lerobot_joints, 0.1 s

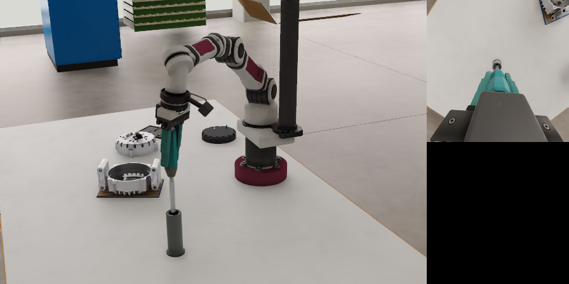R joints -44 48 41 -45 111 60, 398 335 1018, 9 -12 -99, -79 -62 0, 31. Camera 748 1583 1561, -32 -87 -36, -93 36 -2
{"j1.pos": -44.2, "j2.pos": 48.4, "j3.pos": 41.4, "j4.pos": -45.3, "j5.pos": 111.4, "j6.pos": 59.6, "grip.pos": 39}

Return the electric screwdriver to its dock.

{"j1.pos": -44.3, "j2.pos": 47.6, "j3.pos": 46.3, "j4.pos": -42.3, "j5.pos": 105.5, "j6.pos": 63.2, "grip.pos": 26}
